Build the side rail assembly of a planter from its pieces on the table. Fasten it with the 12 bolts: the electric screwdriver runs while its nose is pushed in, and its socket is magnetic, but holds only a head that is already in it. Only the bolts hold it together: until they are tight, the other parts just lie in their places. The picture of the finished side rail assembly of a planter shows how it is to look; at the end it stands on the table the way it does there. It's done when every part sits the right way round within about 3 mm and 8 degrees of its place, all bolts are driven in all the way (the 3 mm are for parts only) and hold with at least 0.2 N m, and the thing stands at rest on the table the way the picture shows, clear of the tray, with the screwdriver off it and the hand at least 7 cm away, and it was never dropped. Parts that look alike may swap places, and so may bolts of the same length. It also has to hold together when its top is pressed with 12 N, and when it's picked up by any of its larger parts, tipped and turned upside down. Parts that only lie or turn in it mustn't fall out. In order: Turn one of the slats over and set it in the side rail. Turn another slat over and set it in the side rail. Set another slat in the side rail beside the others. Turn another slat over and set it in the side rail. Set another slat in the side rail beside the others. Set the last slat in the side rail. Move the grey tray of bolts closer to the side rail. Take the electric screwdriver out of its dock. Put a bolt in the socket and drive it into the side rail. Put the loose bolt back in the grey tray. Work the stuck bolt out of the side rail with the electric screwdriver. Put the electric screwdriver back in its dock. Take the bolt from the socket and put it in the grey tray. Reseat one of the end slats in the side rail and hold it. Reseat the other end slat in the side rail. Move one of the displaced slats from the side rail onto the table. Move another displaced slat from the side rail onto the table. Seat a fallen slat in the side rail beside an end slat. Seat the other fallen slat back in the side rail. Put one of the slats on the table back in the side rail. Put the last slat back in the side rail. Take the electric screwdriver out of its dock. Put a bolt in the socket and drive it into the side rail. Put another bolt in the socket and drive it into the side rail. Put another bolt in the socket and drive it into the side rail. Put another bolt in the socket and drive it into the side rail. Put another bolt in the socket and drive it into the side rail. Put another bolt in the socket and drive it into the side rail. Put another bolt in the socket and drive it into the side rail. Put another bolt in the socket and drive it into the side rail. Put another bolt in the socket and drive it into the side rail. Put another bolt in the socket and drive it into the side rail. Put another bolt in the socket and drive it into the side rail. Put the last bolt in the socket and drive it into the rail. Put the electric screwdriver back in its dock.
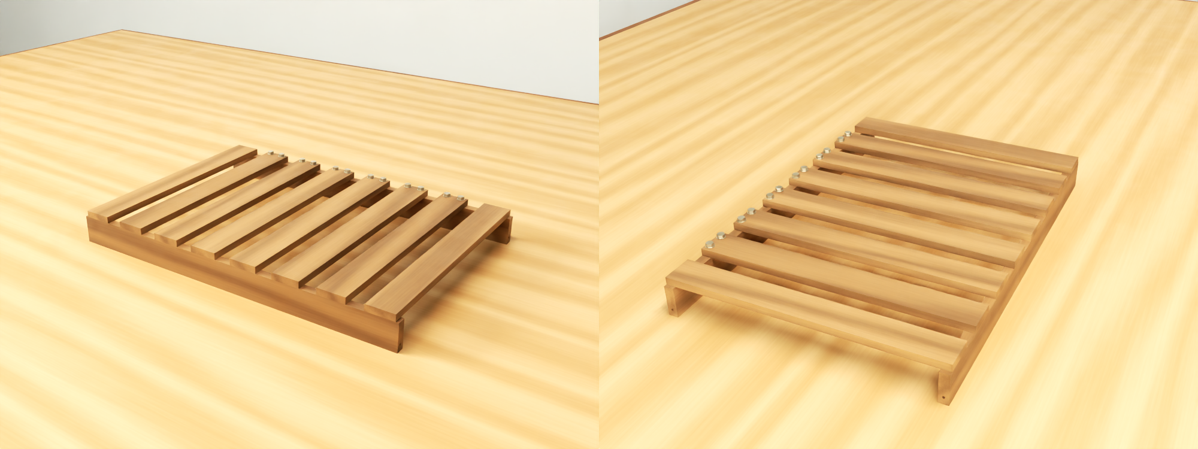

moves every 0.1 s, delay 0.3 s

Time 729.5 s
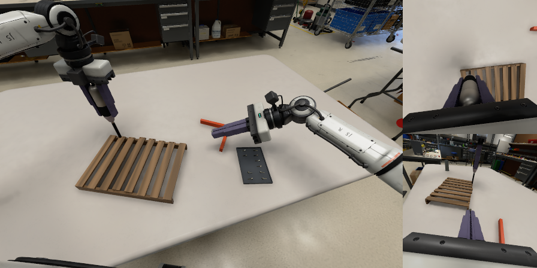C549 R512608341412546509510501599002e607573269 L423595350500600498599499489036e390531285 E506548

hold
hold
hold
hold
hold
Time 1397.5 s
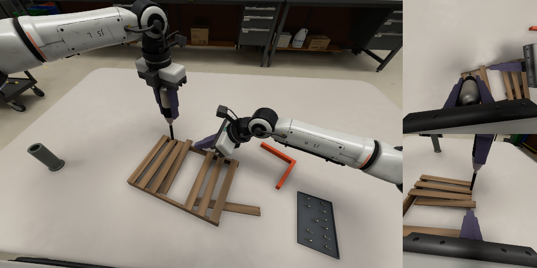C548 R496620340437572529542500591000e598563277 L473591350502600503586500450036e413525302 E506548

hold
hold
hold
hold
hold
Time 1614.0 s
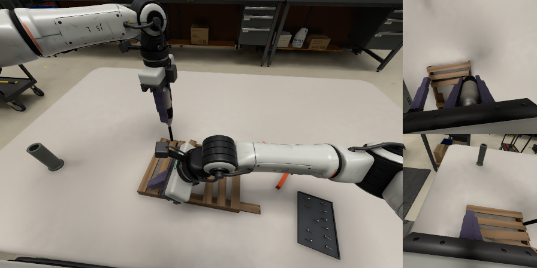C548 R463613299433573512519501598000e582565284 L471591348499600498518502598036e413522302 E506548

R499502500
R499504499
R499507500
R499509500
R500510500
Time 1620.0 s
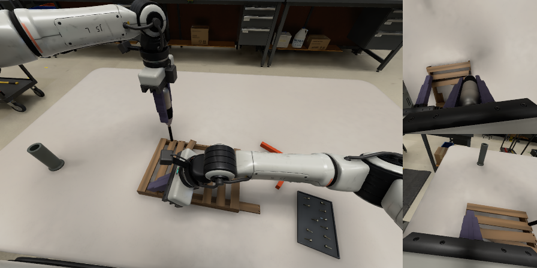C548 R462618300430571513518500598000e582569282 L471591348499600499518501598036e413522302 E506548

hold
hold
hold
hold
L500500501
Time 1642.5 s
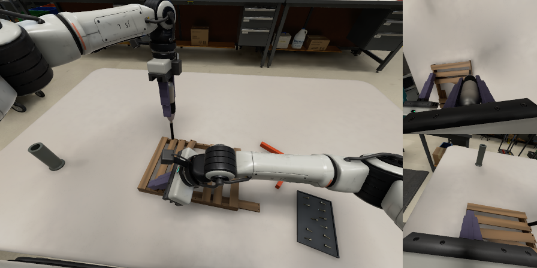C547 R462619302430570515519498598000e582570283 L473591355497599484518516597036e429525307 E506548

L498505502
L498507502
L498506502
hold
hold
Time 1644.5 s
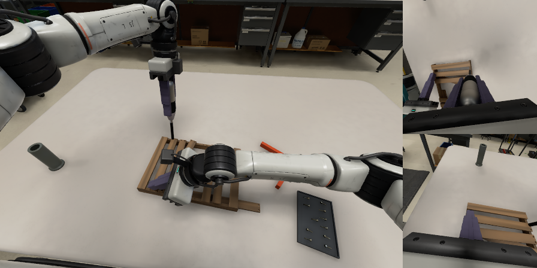C548 R462618301430570514519499598000e582570283 L473591355497598482518518597036e431525307 E506548

hold
L497506500
L498506500
hold
L498505500
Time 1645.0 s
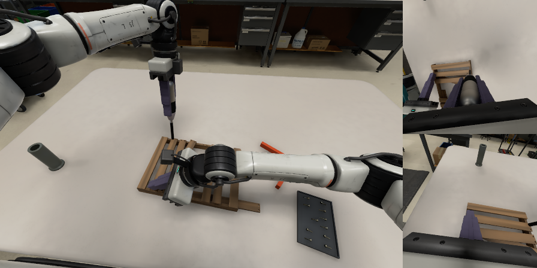C548 R462618301430570515519499598000e582570282 L473591355496598482518518597036e431525307 E506548

hold
hold
hold
hold
hold
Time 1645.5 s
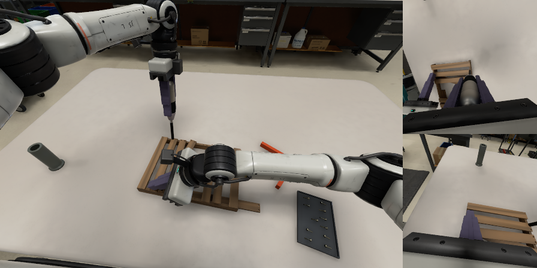C548 R462618301430570514519499598000e582570283 L473591355497598482518518597036e431525307 E506548

hold
hold
hold
hold
hold
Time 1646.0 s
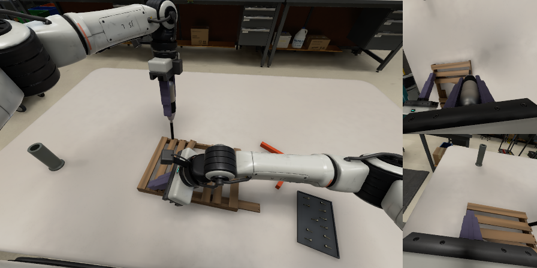C548 R462618301430570515519499598000e582570282 L473591355497598482518518597036e431525307 E506548

hold
hold
hold
hold
hold
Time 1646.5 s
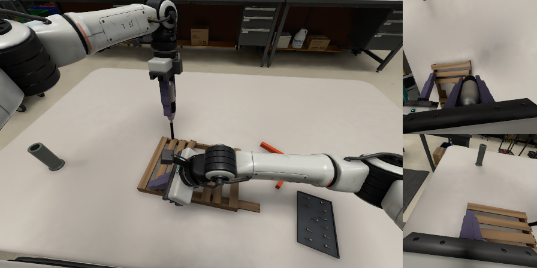C548 R462618301430570515519499598000e582570282 L473591355497598482518518597036e431525307 E506548

hold
hold
hold
hold
hold
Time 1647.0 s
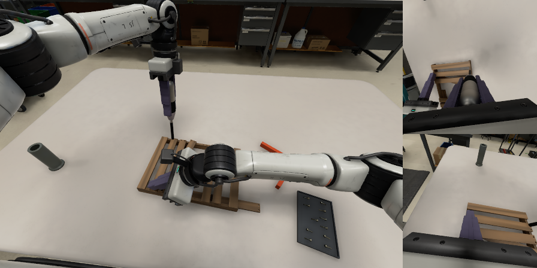C548 R462618301430570514519499598000e582569283 L473591355497598482518518597036e431526307 E506548

L498507500
L498505500
hold
L498506500
L498505500
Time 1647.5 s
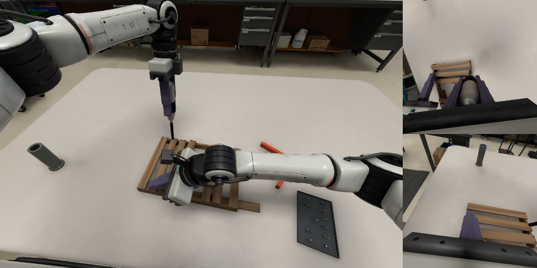C548 R462618301430570514519499598000e582570283 L473591355496598482518518597035e431526307 E506548

hold
hold
hold
hold
hold
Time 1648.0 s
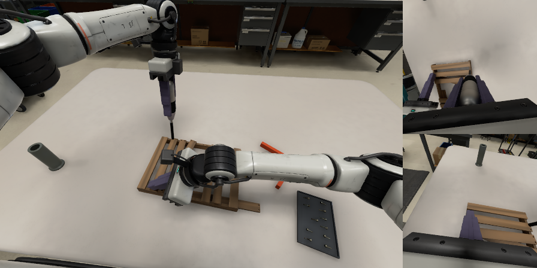C548 R462618302430570515519499598000e582570283 L473591355497598482518518597036e431525307 E506548

hold
hold
hold
hold
hold
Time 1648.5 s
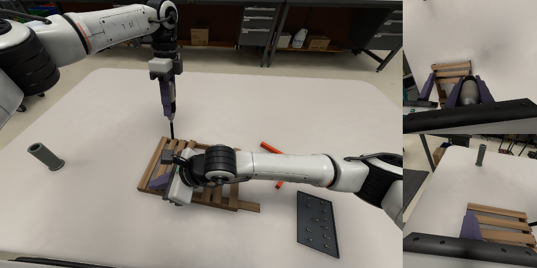C548 R462618301430570515519498598000e582570282 L473591355496598483518518597036e431525307 E506548

hold
hold
L498506499
L498505500
hold
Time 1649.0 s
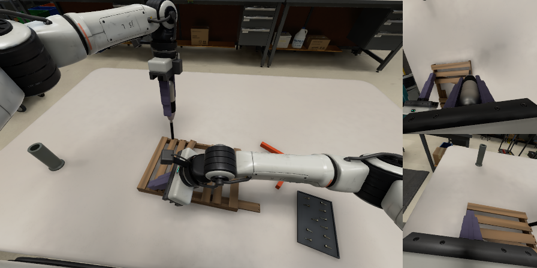C548 R462618301430570515519499598000e582570282 L473591355497598482518518597036e431526307 E506548

hold
hold
hold
hold
hold
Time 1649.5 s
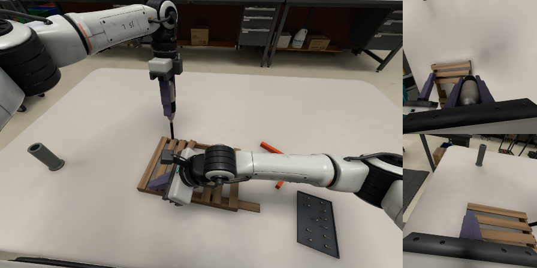C548 R462618301430570515519499598000e582570282 L473591355496598483518518597036e431526307 E506548

hold
hold
hold
hold
L498506500
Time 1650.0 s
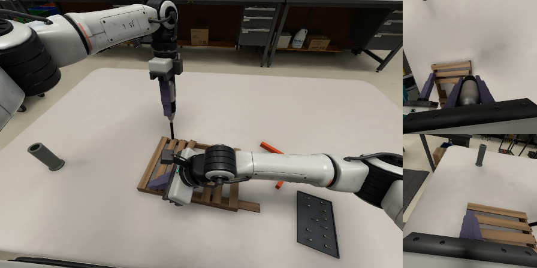C548 R462618301430570514519499598000e582570282 L473591355496598482518518597036e431525307 E506548

L498505499
L498504500
hold
hold
hold
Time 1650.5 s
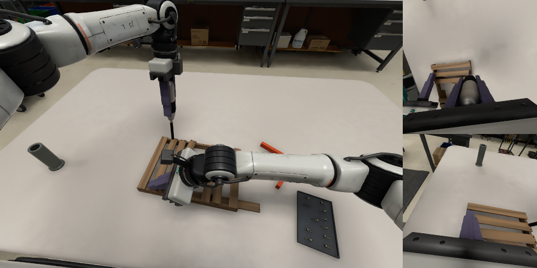C548 R462618301430570515519499598000e582570282 L473591355496598483518518597036e431525307 E506548

hold
L498506500
L498505500
hold
hold
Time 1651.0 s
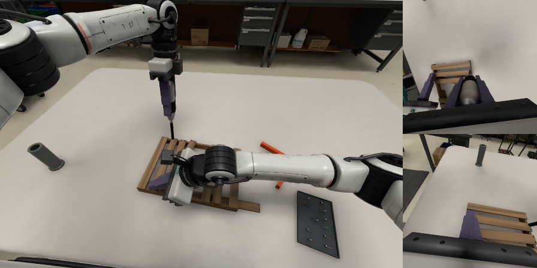C548 R462618301430570515519499598000e582570282 L473591355496598482518518597036e431525307 E506548

hold
L498506499
hold
L498507500
R503528493 L498509500
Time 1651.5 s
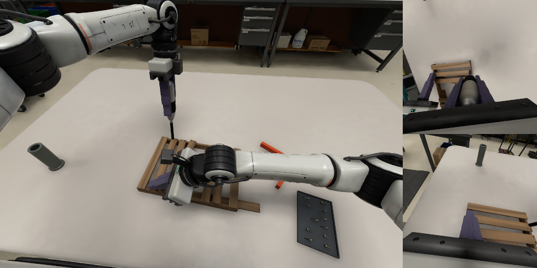C548 R462618301430570514519499598000e582570283 L473591355496598482518518597035e431526307 E506548

R503529492 L498511500
R503530491 L497513500
L498512500
L498514500
L499513502493501500500
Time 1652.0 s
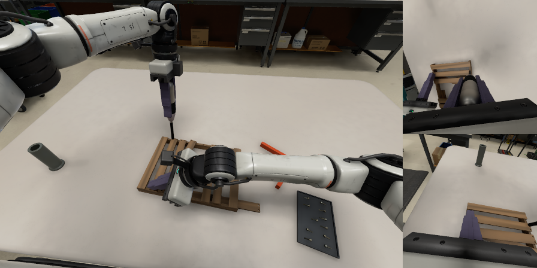C548 R462619302430569516520498598000e582570282 L473592355496598482517518597036e431526307 E506548

L499513502492501500500
L499513503
L499513502493502500500
L498512503492501499500
hold
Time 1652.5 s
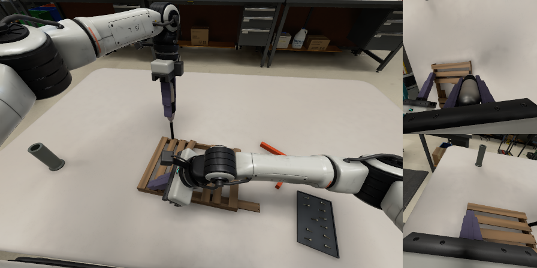C548 R462619302430569516519498598000e582570283 L473593356494598480516520597036e435527308 E506548

hold
L497511501
L496512501
hold
L497510502
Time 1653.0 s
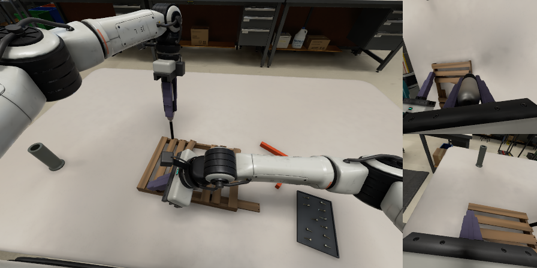C548 R461618301429569515519498598000e582571282 L473593356494597478516523596036e438528308 E506548

hold
hold
L497509502
hold
hold
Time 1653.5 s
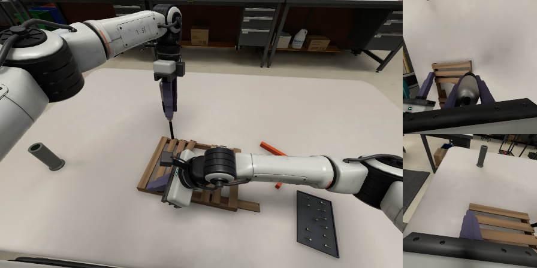C547 R461619300429569514519499598000e582570283 L473594356494597477515524596037e439528308 E506548

hold
hold
hold
L492510504
L490511505
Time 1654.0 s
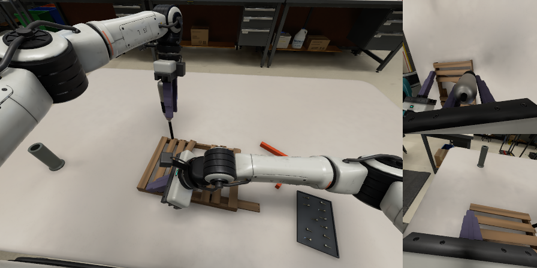C547 R461619300429569514518499598000e582571283 L474594356494597475515525595036e441529308 E506548

hold
hold
hold
hold
L494505500
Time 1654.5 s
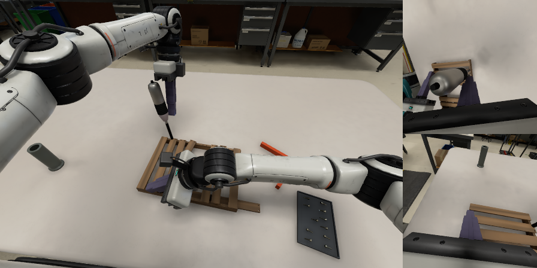C548 R461618299429569513518500598000e582570282 L474595356496597475517526595000e442530308 E506548

hold
hold
hold
L494505500499500501500
hold
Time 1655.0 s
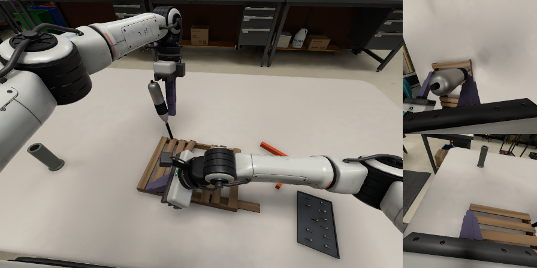C548 R461618299429569513518500598000e582570282 L474595356495597474518526595000e442530307 E506548

hold
hold
hold
hold
hold
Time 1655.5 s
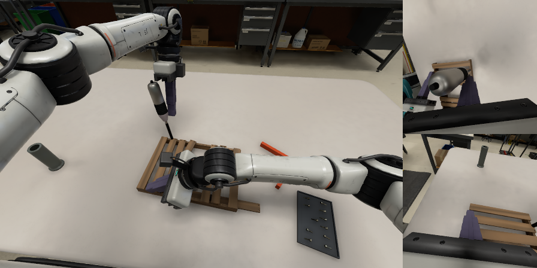C548 R461618299429569513518500598000e582570282 L474595356495597474518526595000e442530308 E506548

hold
hold
hold
hold
hold
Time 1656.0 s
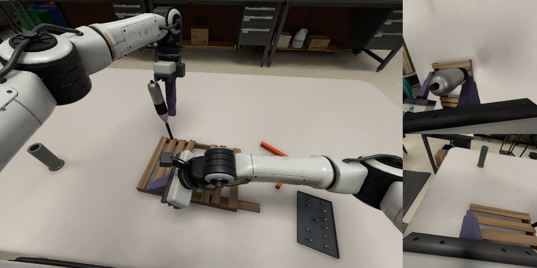C548 R461618299429569513518500598000e582570282 L474595356495597474518526595000e442530308 E506548

hold
hold
hold
hold
hold
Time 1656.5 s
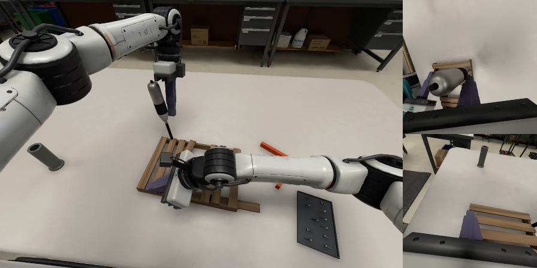C548 R461618299429569513518500598000e582570282 L474595356495597474518526595000e442530308 E506548

hold
hold
hold
L495504501
hold
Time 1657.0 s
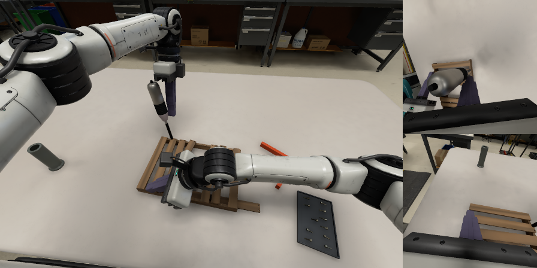C548 R461618299429569513518500598000e582570282 L474595356495597474518526595000e442530308 E506548

hold
hold
hold
hold
hold
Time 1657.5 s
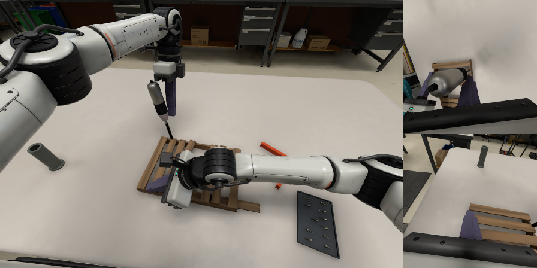C548 R461618299429569513518500598000e582570282 L473595356495597474518526595000e442530308 E506548

hold
hold
hold
hold
hold
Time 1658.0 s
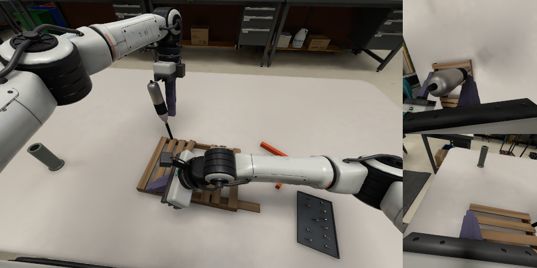C548 R461618299429569513518500598000e582570282 L473595356495596474518526595000e442530308 E506548

hold
hold
hold
hold
hold
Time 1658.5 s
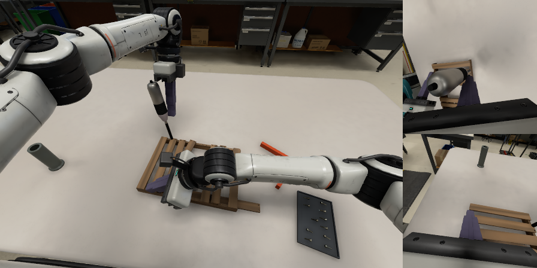C548 R461618299429569513518500598000e582570282 L473595356495597474518526595000e442530308 E506548

hold
hold
hold
hold
hold
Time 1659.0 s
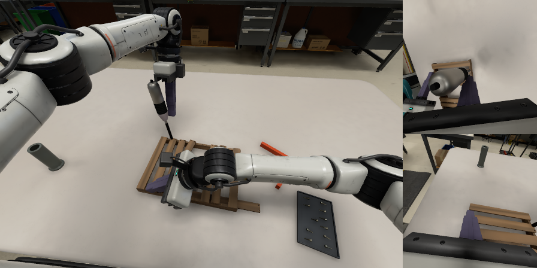C548 R461618299429569513518500598000e582570282 L473595356495597474518526595000e442530308 E506548

hold
hold
hold
hold
hold
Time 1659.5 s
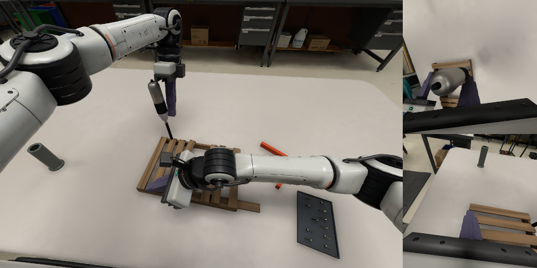C548 R461618299429569513518500598000e582570282 L474595356495596474518526595000e442530308 E506548

hold
hold
hold
hold
hold
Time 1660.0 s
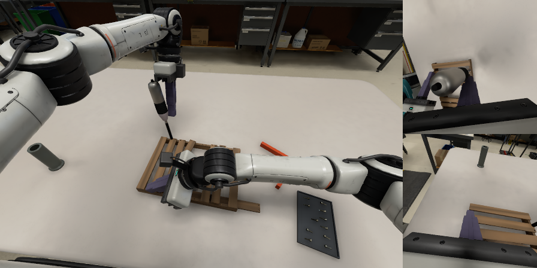C548 R461618299429569513518500598000e582570282 L474595356495596474518526595000e442530308 E506548

hold
hold
hold
hold
hold
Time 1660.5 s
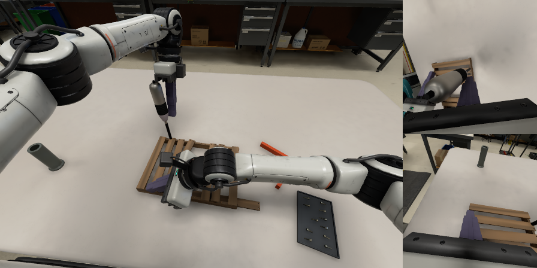C548 R461618299429569513518500598000e582570282 L473595356495596474518526595000e442530308 E506548

hold
hold
hold
hold
hold
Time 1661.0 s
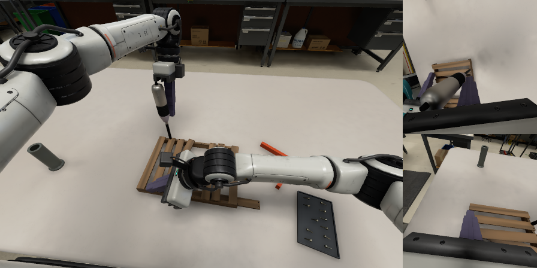C548 R461618299429569513518500598000e582570282 L473596356495596474517526595000e442530307 E506548

hold
hold
hold
hold
hold
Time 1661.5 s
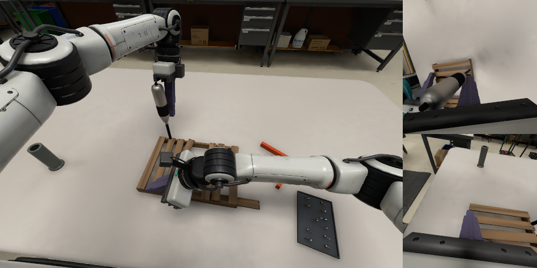C548 R461618299429569513518500598000e582570282 L473596356495596474517526595000e442530307 E506548

hold
hold
hold
hold
hold
